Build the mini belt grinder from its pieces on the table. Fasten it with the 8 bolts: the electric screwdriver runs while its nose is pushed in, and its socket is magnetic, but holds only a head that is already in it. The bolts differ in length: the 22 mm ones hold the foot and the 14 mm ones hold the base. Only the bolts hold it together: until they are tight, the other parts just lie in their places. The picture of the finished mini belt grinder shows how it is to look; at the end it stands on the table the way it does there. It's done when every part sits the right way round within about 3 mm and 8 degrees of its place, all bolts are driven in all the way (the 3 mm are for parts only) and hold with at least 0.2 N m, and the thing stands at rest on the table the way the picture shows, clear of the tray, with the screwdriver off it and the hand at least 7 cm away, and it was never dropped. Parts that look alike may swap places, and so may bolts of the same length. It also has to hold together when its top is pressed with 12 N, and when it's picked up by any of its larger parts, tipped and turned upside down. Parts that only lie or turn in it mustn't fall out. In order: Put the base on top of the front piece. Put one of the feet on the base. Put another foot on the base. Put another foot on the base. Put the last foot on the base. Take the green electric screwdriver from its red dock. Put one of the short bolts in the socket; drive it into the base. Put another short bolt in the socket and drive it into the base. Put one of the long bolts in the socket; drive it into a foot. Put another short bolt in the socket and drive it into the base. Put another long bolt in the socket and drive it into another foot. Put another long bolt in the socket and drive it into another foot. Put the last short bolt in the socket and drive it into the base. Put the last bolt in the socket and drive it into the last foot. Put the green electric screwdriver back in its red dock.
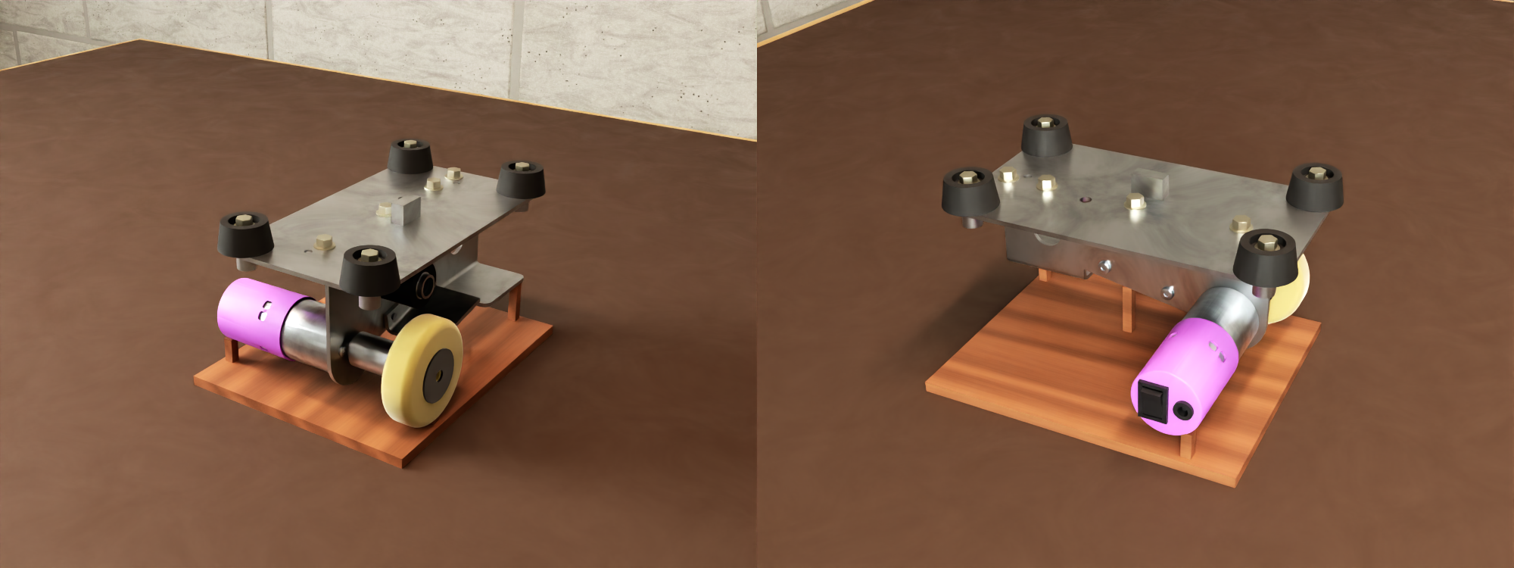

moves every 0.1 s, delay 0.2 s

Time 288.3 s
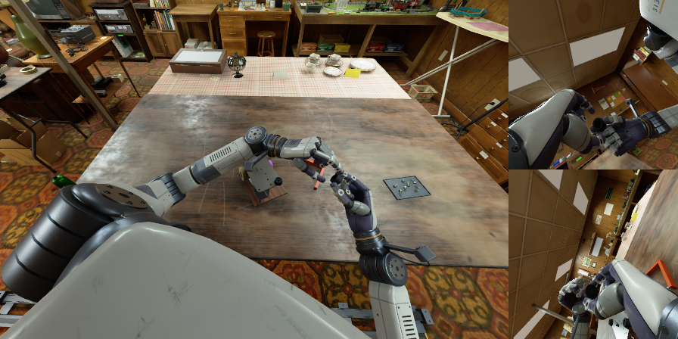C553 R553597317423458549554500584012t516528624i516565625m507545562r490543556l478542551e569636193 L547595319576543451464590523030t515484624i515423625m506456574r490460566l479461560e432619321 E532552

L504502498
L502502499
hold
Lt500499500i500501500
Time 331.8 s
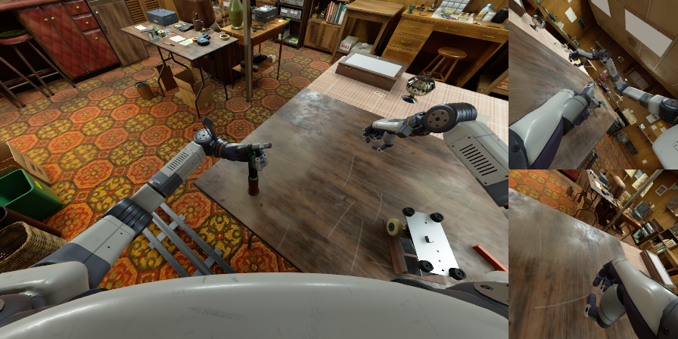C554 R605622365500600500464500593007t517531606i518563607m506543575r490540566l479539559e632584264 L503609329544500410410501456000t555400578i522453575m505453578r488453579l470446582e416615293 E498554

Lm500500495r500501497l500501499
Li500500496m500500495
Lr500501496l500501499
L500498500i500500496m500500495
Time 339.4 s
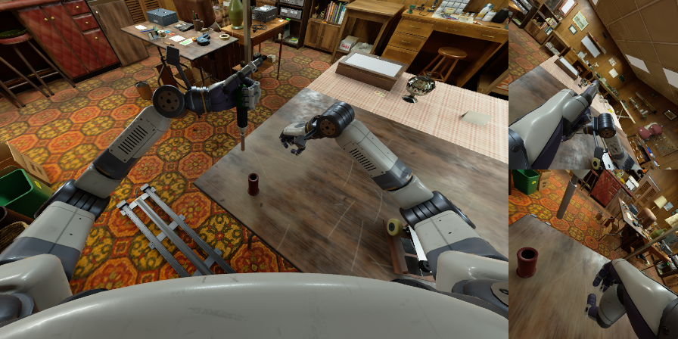C554 R531626364500600500438500578007t517531606i518563607m506543575r490540566l479539559e603604291 L506563352593505463463499407000t565405579i522463567m505465569r489465569l471456574e397597296 E498554

R500500499 L501497506501493501500
hold
hold
hold
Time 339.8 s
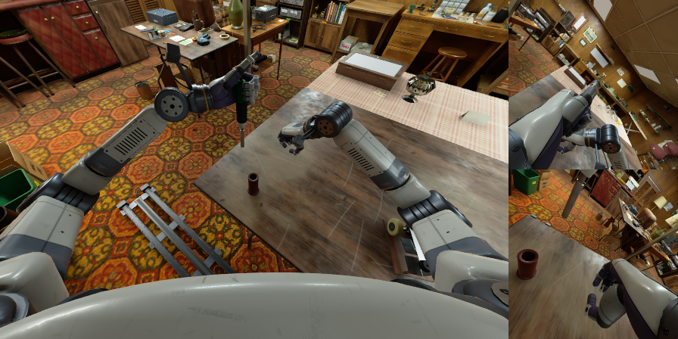C554 R530626364500600500438500578007t517531606i518563607m506543575r490540566l479539559e603604292 L507562356597505475475500403000t565405579i522463567m505465569r489465569l471456574e393592297 E498554

L500499500500500501500
hold
hold
L500499500500500501500
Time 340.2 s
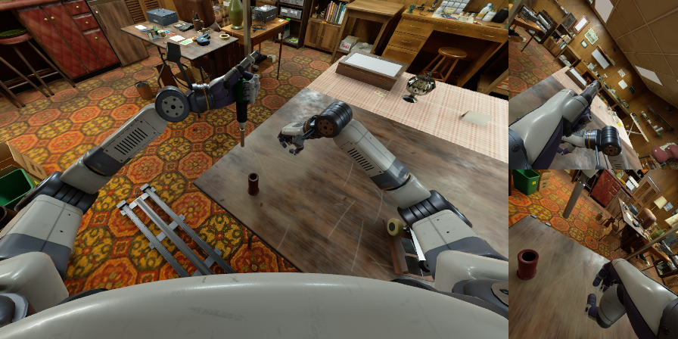C554 R530626364500600500438500578007t517531606i518563607m506543575r490540566l479539559e603604291 L507561356597505476476499403000t565405579i522463567m505465569r489465569l471456574e393592297 E498554

B498497498
B494493493
B489487486
L502499497500500501500 B485481480
B480475474
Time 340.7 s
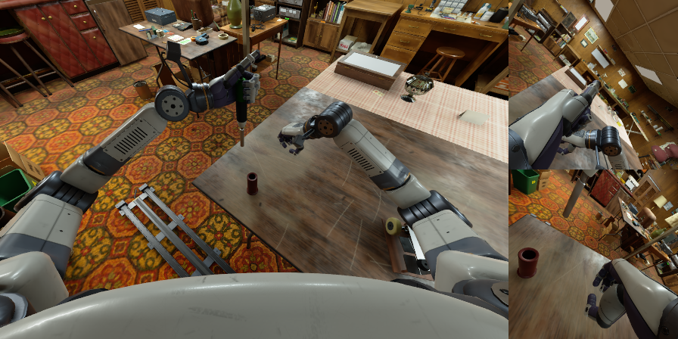C554 R531626363500600500438500578007t517531606i518563607m506543575r490540566l479539559e604604291 L507562356597505476476499403000t565405579i522463567m505465569r489465569l471456574e394592297 E498554

L502499498 B476469469
B472463463
B469458459
B468452455
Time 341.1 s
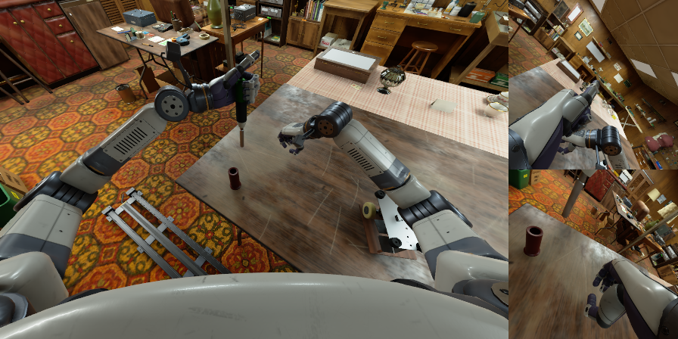C554 R531626363500600500438500578007t517531606i518563607m506543575r490540566l479539559e603604291 L507562356597505476476499403000t565405579i522463567m505465569r489465569l471456574e394592297 E498554

B468447452
B467443450
B469440448
B471437447
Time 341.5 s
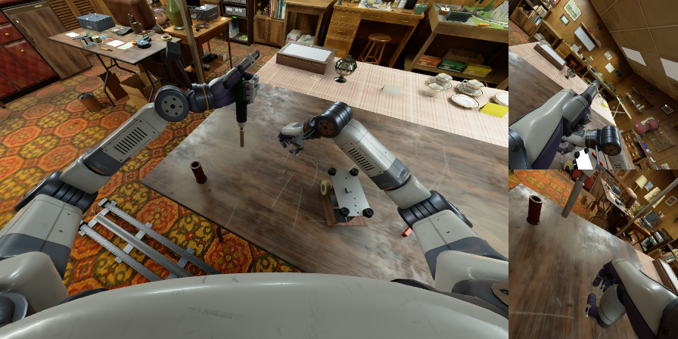C554 R531626364500600500438500578007t517531606i518563607m506543575r490540566l479539559e603604291 L507561356597505476476499403000t565405579i522463567m505465569r489465569l471456574e394592297 E498554

B472436446
B475435447
B479436448
B483438450
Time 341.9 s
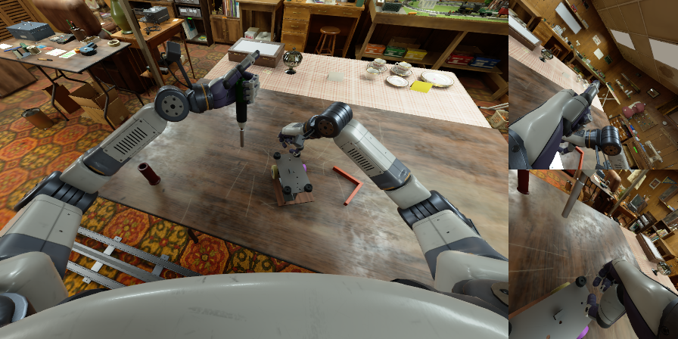C554 R530626363500600500438500578007t517531606i518563607m506543575r490540566l479539559e603604291 L507562356597505476476499403000t565405579i522463567m505465569r489465569l471456574e393592297 E498554

B486441453
B488444455
B492448459
B494454463
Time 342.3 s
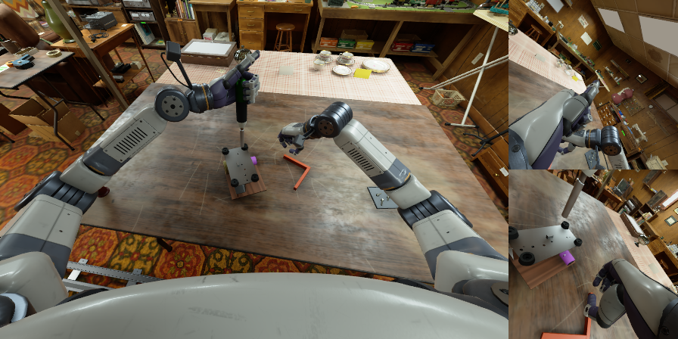C554 R530626363500600500438500578007t517531606i518563607m506543575r490540566l479539559e602604291 L507562356597505476476499403000t565405579i522463567m505465569r489465569l471456574e393592297 E498554

B496461469
B498468474
B498475480
B500482486
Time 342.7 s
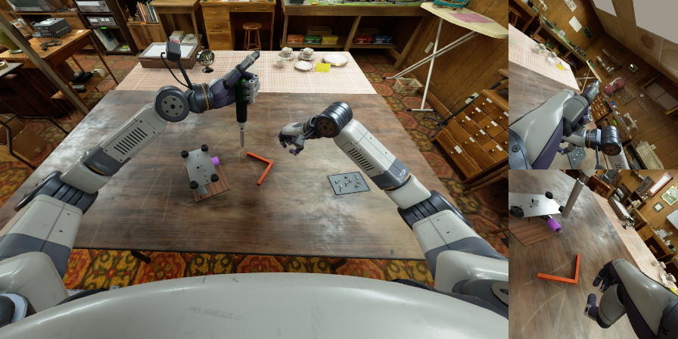C554 R530626364500600500438500578007t517531606i518563607m506543575r490540566l479539559e602604291 L507561356597506476476499403000t565405579i522463567m505465569r489465569l471456574e392592298 E498554

B500490492
hold
hold
hold
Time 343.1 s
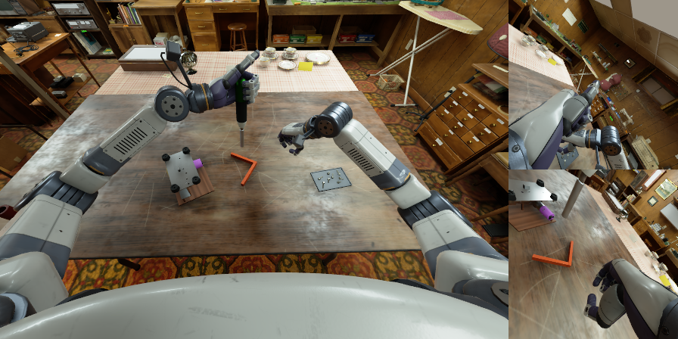C554 R530626364500600500438500578007t517531606i518563607m506543575r490540566l479539559e602604291 L507562356597506476476499403000t565405579i522463567m505465569r489465569l471456574e392592297 E498554

hold
hold
hold
hold
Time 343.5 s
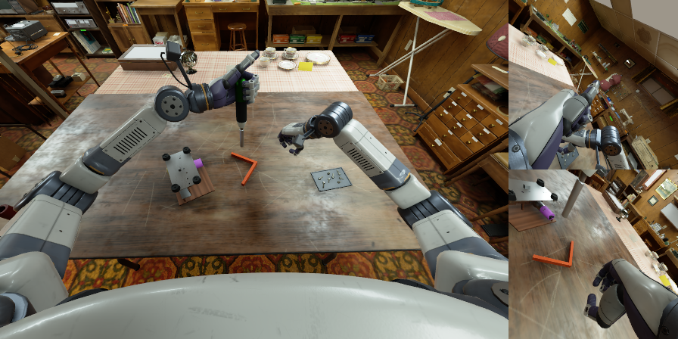C554 R530626364500600500438500578007t517531606i518563607m506543575r490540566l479539559e603604291 L507561356597505476476499403000t565405579i522463567m505465569r489465569l471456574e393592298 E498554

hold
hold
hold
hold
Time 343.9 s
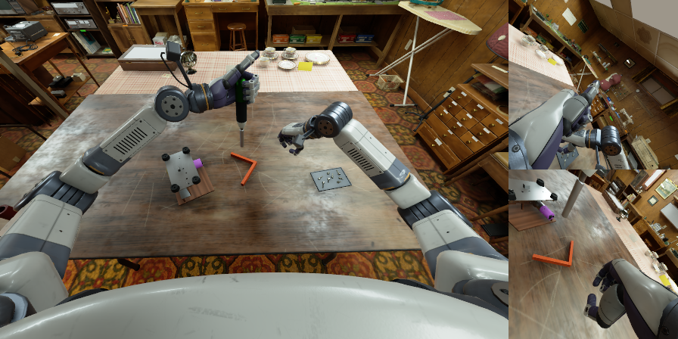C554 R530626364500600500438500578007t517531606i518563607m506543575r490540566l479539559e603604291 L507561356597505476476499403000t565405579i522463567m505465569r489465569l471456574e393592298 E498554

E505499
E526495
E556489
E579484
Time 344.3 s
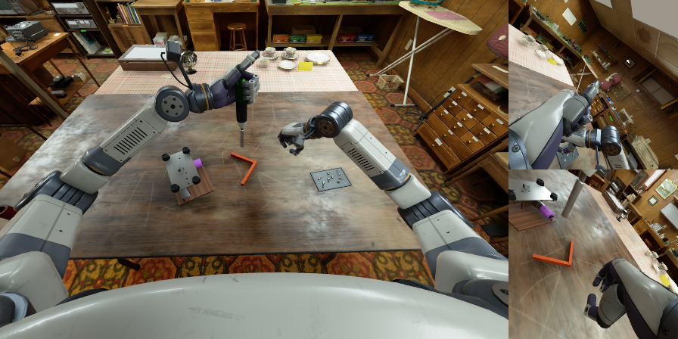C554 R531626363500600500438500578007t517531606i518563607m506543575r490540566l479539559e603604291 L507561356597505476476499403000t565405579i522463567m505465569r489465569l471456574e393592298 E499554

E583483
E564487
hold
hold
